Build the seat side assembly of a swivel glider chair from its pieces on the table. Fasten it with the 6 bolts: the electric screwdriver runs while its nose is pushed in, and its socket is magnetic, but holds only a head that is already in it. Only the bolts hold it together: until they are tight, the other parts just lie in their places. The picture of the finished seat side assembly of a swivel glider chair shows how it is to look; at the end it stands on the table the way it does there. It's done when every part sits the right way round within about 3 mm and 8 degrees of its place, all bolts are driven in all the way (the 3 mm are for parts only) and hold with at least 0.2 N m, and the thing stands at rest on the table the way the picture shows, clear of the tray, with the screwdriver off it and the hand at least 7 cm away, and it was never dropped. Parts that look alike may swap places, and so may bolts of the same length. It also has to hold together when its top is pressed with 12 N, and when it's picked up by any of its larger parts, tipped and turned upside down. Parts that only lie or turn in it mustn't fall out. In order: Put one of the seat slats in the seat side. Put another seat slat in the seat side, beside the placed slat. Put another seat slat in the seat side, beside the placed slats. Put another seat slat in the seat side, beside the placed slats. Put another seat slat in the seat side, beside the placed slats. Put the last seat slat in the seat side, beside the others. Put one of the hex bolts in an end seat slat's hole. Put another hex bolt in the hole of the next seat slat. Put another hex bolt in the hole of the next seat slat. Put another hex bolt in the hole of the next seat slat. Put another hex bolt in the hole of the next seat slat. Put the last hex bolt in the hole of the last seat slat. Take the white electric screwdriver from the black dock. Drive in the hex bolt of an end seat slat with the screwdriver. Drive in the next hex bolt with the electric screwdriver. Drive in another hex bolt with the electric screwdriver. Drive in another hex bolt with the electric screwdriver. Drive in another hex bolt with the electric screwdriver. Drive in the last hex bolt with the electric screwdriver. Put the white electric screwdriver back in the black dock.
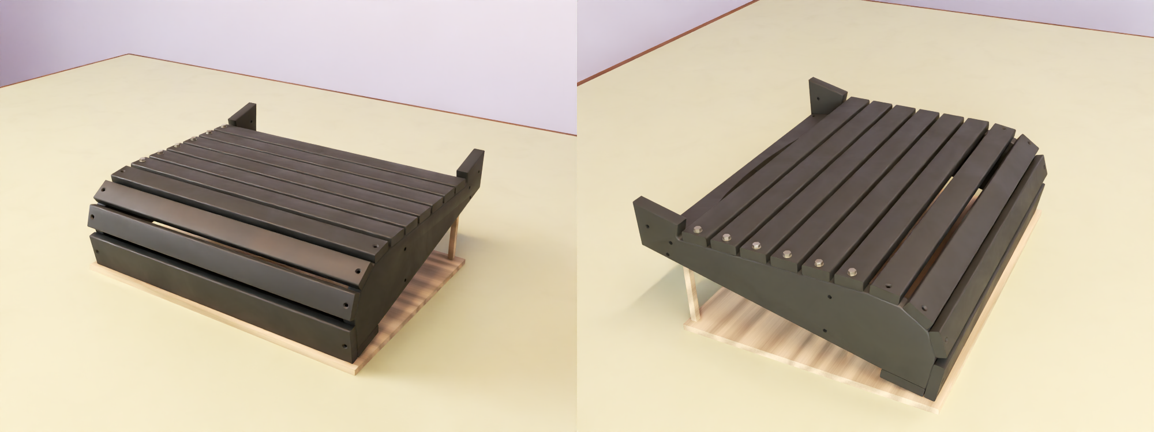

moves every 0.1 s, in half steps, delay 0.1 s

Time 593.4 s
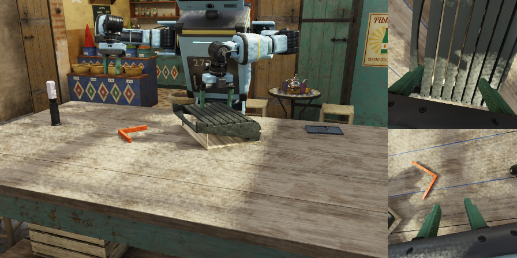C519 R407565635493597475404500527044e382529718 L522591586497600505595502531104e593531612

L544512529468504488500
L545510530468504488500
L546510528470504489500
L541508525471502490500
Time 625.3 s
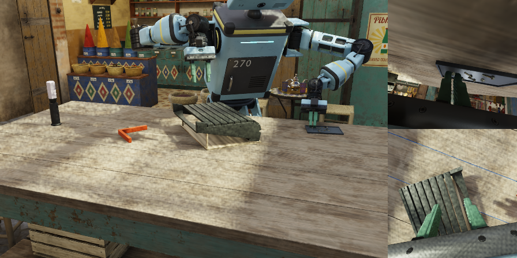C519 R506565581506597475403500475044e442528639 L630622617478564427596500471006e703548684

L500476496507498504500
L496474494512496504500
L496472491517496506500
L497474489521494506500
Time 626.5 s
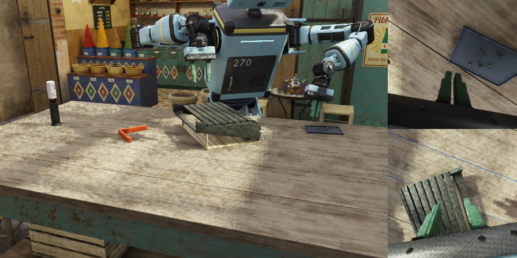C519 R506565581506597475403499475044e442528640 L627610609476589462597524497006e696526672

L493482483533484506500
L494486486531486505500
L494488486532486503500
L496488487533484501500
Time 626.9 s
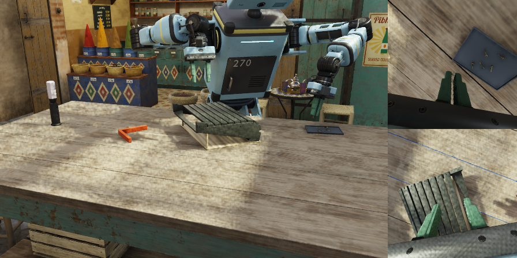C519 R506565581506597475403500475044e442528639 L626606606476595482595527514006e690522666

L495484484531484500500
L495484484531486500500
L494484486531486500500
L494484486530486499500
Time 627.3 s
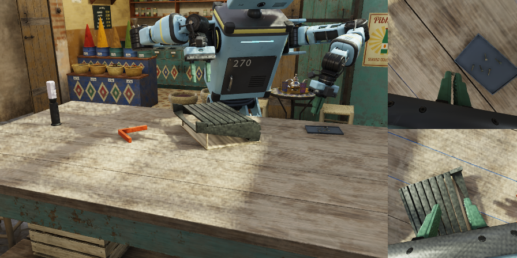C519 R506565581506597475403499475044e442528639 L625603602476597504593522531006e683524659

L495482484530486498500
L495482484531484496500
L495484484532484494500
L494482481532486494500e436510463
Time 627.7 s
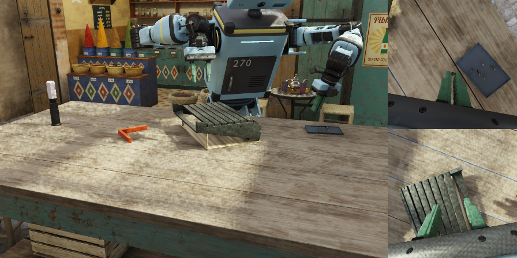C519 R506565581506597475403499475044e442528639 L624599599476594524588511545006e674526652

L493482483530488495500
L494482486528488494500
L496484487523490494500
L497492492518492496500
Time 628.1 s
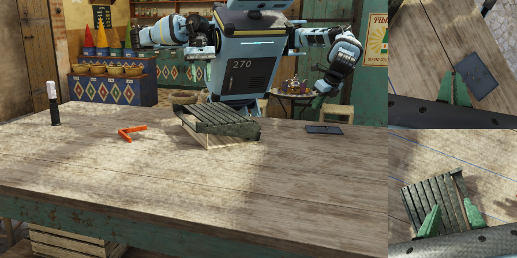C519 R506565581506596474403500475044e442529639 L623595596476588540584498554006e661529645

L498494495513494497500
L500496496508498497500
hold
hold
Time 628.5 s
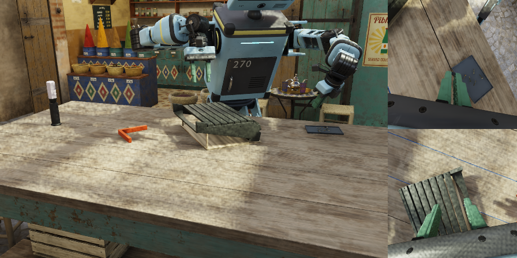C519 R506565581506597475403500475044e442529639 L622593594477584549582490557006e652533642

L500500500500498500500
L500500500
hold
hold
hold
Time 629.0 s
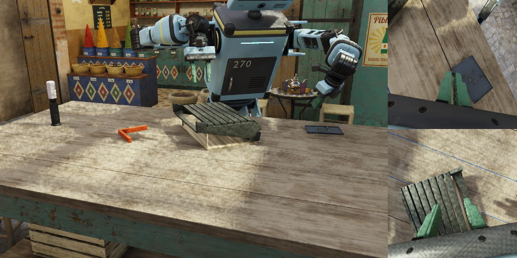C519 R506565581506597475403500475044e442529639 L622593594476584549581490557006e651533641

B501497497
B501491492
B502485487
B503479482
B504475477
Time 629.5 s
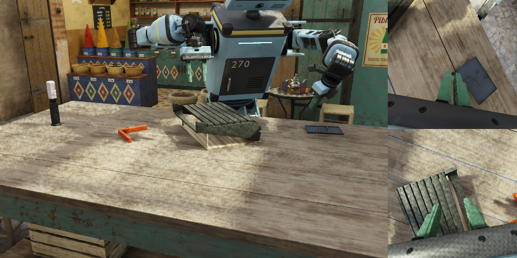C519 R500565581505597474403499477044e437529641 L616593592477584549582490556006e647533638

B504471473
B504468471
B505466469
B505465469
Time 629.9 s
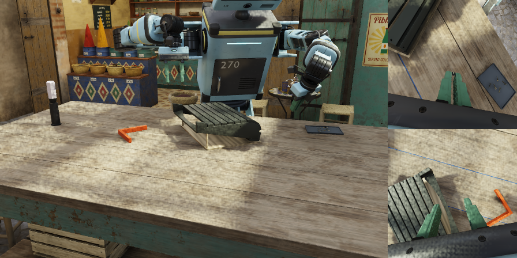C519 R477565582503597474401499485044e419529646 L594593583481584551587490549006e628533627

B505466469
B504468471
B504470473
B504474477
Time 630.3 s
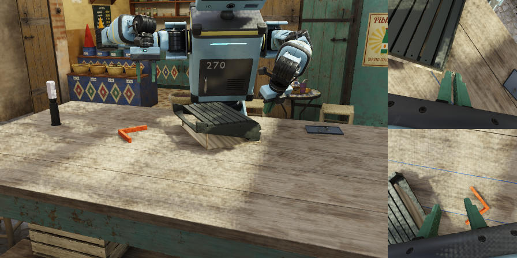C519 R450565585501597474400500494044e399529655 L566593575486584552591490540006e604533616

B503479481
B502485486
B501491491
hold
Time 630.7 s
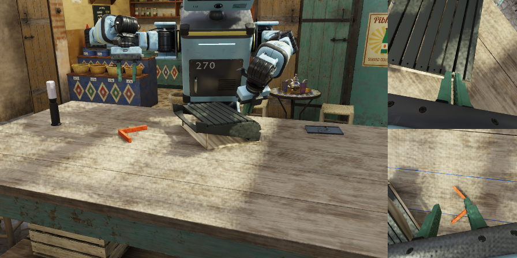C519 R432565589500597474400500500044e386529661 L548593572490584553593489535006e589533610

hold
hold
hold
hold
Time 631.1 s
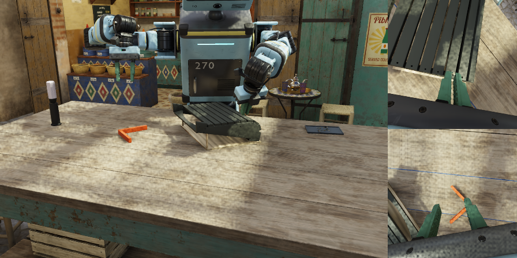C519 R432565589499597474400500501044e385529662 L547593572490584553593490534006e588533610

hold
hold
hold
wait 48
L500504500
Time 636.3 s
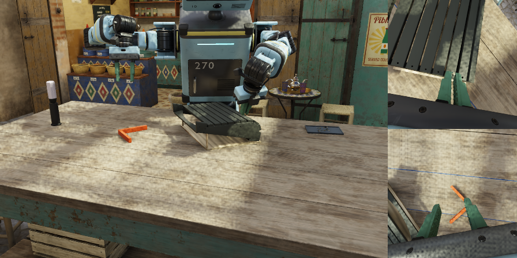C519 R431565589499597474400500501044e385529662 L547593572490584553593490534006e587533610

L500510500499500502500
L502516501
L502518501501500503500
L500516500
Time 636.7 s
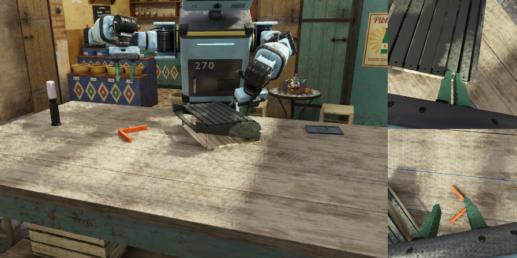C519 R431565589499597474400500501044e385529662 L547596572489584553593491534006e588534610

L500510500
hold
L502502501
L500504500
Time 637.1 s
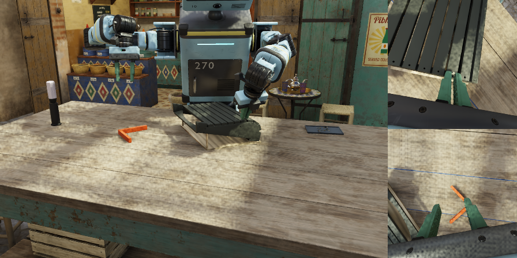C519 R431565589499597474400500501044e385529662 L547598572488584553594491534006e588536610

L500504500
hold
L500502500
hold
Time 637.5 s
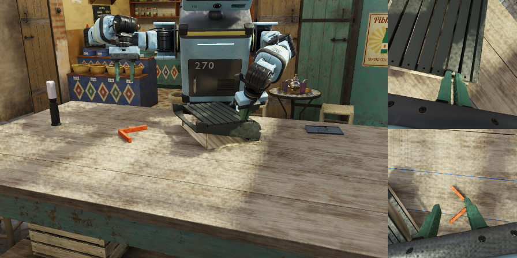C519 R431565589499597474400500501044e385529662 L547598572488584553594491534006e588536610

L500502500
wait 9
L500502500
L500504500
L500504500
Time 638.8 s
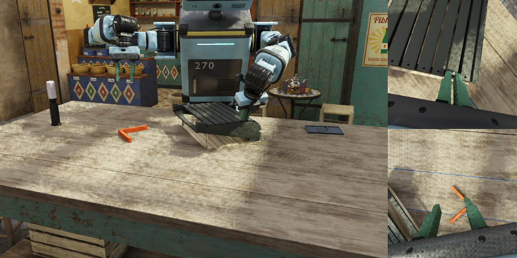C519 R431565589499597474400500501044e385529662 L547599572488584553594491534006e588536610

L500504500500500500515
L500502500500500500506
hold
hold
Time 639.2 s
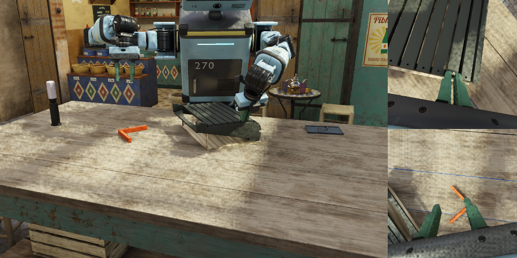C519 R431565589499597474400500501044e385529662 L547599572488584553594491534006e588537610

hold
hold
hold
L501500498
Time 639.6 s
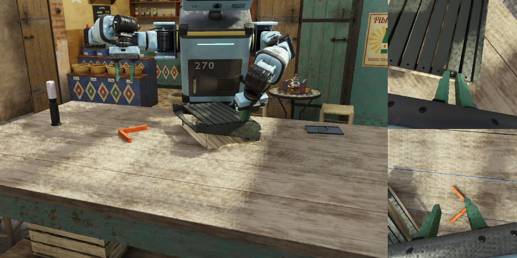C519 R431565589499597474400500501044e385529662 L547599572488584553594491534012e588537610

L501498498
L500494496
L500488491
L501484489
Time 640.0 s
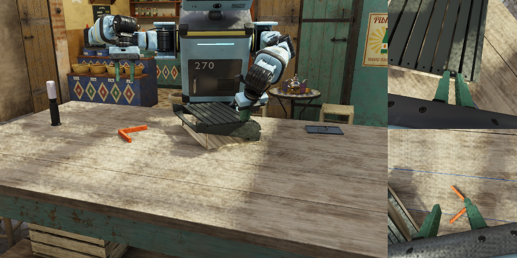C519 R431565589499597474400500501044e385529662 L547599571488584553594491534012e587537610

L503482490500500500514
L503482490
L504482488
L502486492
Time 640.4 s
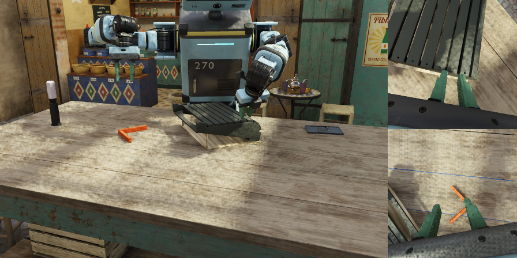C519 R431565589499597474400500501044e385529662 L548595569488584553594491534026e584537610

L500492496
hold
hold
hold
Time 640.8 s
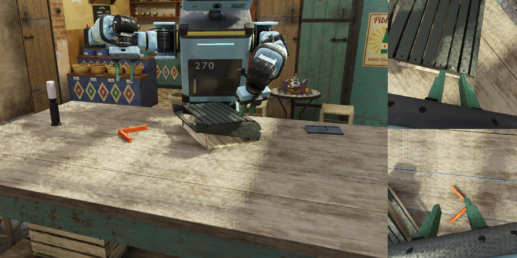C519 R431565589499597474400500501044e385529662 L548593568488584553594491534026e581537610

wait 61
L502500501
L504500502500498500500
L506498501501494498504
L511498505502490496500
